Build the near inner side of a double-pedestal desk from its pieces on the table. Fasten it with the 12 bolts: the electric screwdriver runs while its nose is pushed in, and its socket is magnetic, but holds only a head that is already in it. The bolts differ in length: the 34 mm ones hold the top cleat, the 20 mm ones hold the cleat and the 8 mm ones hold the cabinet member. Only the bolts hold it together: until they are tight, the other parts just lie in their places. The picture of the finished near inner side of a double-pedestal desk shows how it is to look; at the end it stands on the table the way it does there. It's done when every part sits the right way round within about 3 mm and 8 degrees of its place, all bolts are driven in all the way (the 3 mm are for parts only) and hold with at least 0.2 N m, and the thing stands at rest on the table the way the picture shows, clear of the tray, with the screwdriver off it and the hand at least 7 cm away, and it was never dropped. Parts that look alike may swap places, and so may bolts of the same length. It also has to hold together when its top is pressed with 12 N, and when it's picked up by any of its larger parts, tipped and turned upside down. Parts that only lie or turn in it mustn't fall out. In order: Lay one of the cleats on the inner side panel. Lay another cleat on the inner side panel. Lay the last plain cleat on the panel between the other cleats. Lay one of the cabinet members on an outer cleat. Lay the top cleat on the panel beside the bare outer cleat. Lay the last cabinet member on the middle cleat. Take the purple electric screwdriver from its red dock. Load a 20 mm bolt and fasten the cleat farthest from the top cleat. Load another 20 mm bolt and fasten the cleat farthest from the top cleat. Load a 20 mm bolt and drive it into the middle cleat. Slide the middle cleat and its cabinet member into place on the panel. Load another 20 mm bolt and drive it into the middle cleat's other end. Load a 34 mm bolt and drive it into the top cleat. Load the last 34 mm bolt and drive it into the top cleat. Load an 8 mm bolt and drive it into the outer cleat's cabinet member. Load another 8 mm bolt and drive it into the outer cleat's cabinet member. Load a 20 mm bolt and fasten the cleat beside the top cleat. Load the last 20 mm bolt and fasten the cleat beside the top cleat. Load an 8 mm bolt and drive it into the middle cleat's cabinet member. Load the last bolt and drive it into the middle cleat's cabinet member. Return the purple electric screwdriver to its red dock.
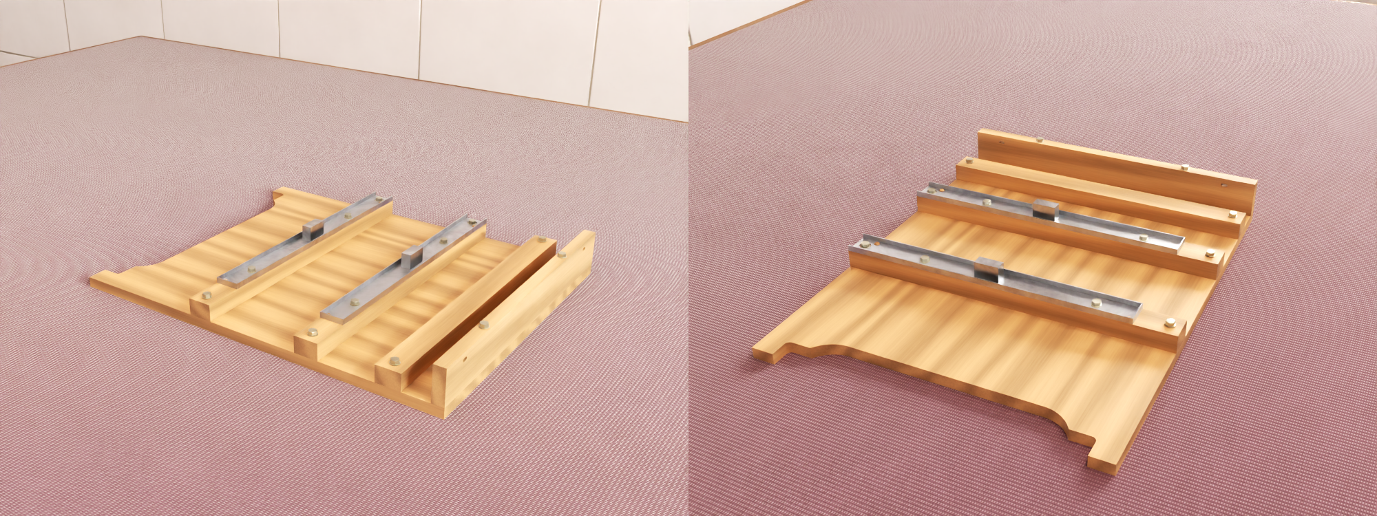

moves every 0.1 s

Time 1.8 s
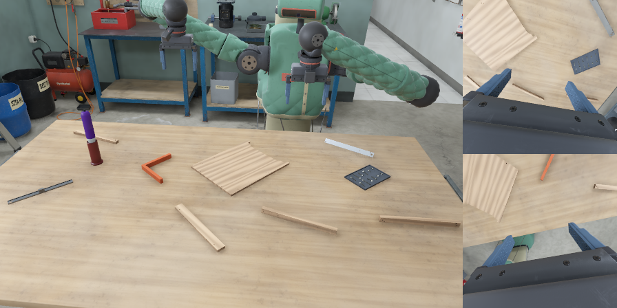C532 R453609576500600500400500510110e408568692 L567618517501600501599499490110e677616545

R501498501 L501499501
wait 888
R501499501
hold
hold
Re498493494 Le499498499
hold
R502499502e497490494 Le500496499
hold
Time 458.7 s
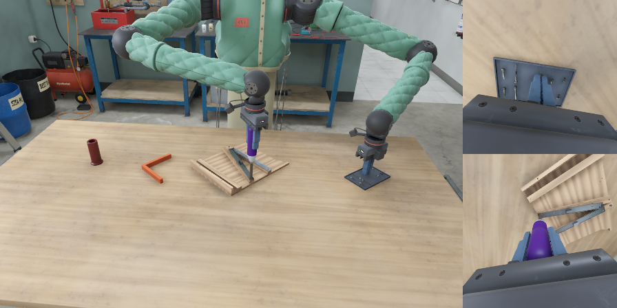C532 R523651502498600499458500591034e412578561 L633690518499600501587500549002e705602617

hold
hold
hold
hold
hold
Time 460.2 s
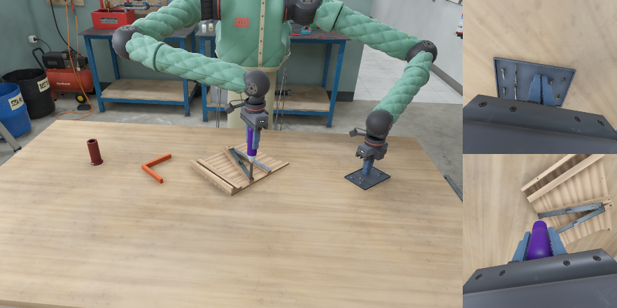C532 R523651502498600499458500591034e412578561 L633690518499600501587500549002e705602617

hold
hold
hold
hold
hold
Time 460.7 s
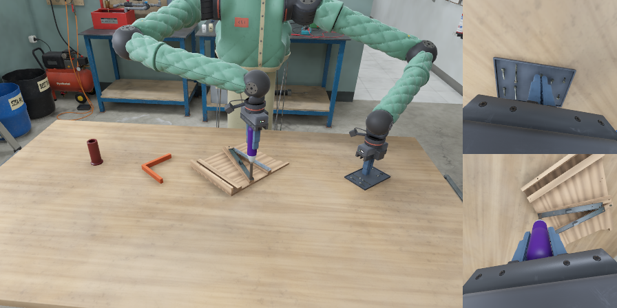C532 R523651502498600499458500591034e412578561 L633690518499600501587500549002e705602617

hold
hold
hold
hold
hold
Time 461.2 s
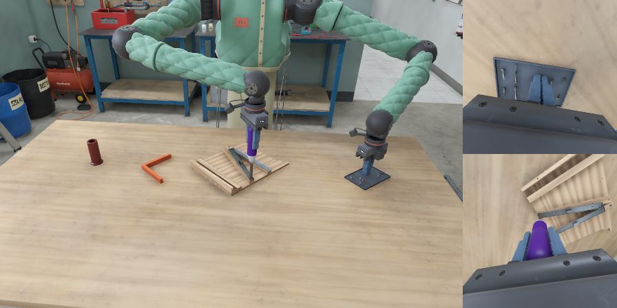C532 R523651502498600499458500591034e412578561 L633690518499600501587500549002e705602617

hold
hold
hold
hold
hold
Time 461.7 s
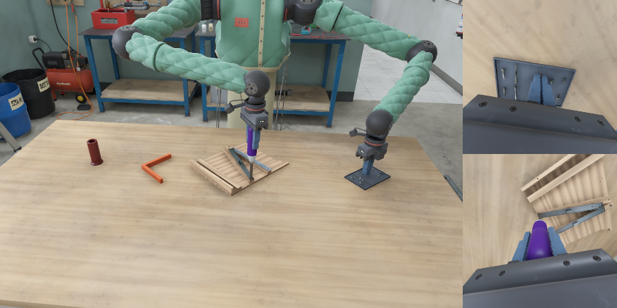C532 R523651502498600499458500591034e412578561 L633690518499600501587500549002e705602617

hold
hold
hold
hold
hold
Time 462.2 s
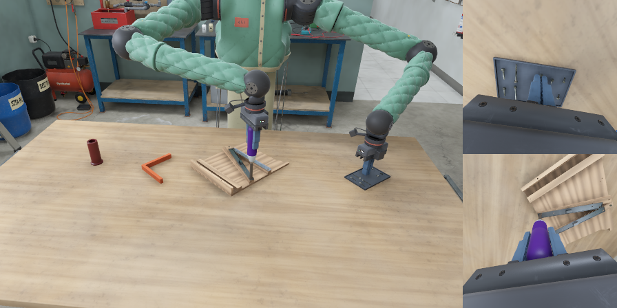C532 R523651502498600499458500591034e412578561 L633690518499600501587500549002e705602617

hold
hold
hold
hold
hold
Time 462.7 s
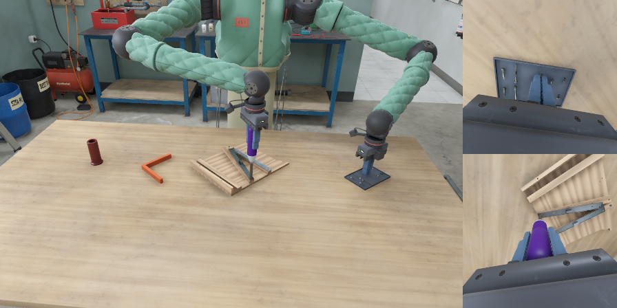C532 R523651502498600499458500591034e412578561 L633690518499600501587500549002e705602617

hold
hold
hold
hold
hold
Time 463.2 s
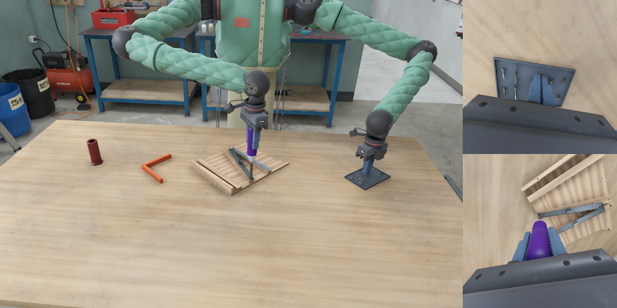C532 R523651502498600499458500591034e412578561 L633690518499600501587500549002e705602617

hold
hold
hold
hold
hold
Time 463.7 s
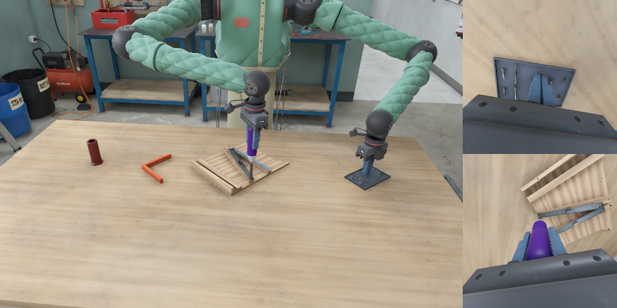C532 R523651502498600499458500591034e412578561 L633690518499600501587500549002e705602617

hold
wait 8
L499499500500500500514
R498501501 L499499501500500500507
R498500501 L499498501
R499499502
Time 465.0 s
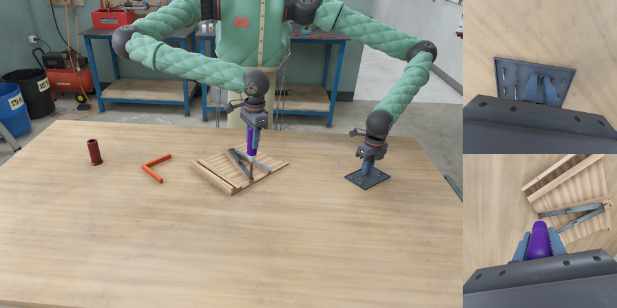C532 R522651502498600500458500591034e412577562 L633690518499600501587500549012e705602617

R499499502
hold
L499496501
L499493501
L498489501
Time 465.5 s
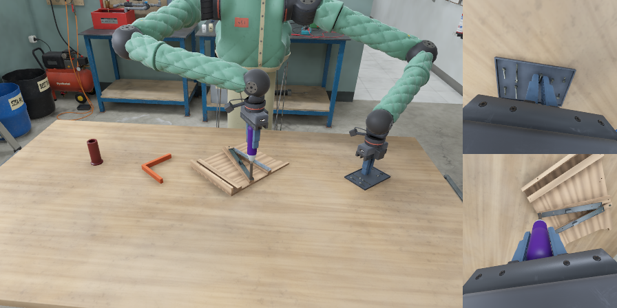C532 R523650502498600499458500591034e412577562 L633689518499600501587500549008e705602617

R499500501 L494484502
L487480504500500500538
L478477506
L469476508500501500500
L459477510
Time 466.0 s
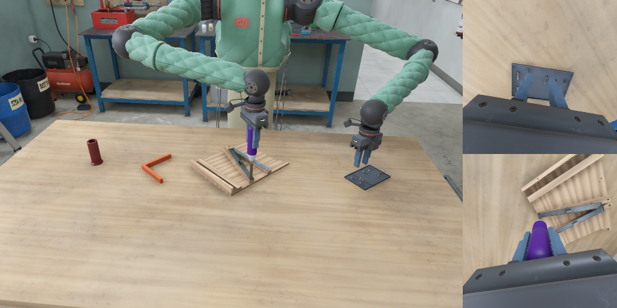C532 R523650502498600500458500591034e412577562 L625680520499600501587500549043e705601615

L451478512500501501500
L447483512
L446487512500501501500e480516473
L445492513501501501500
L444495513501501501500
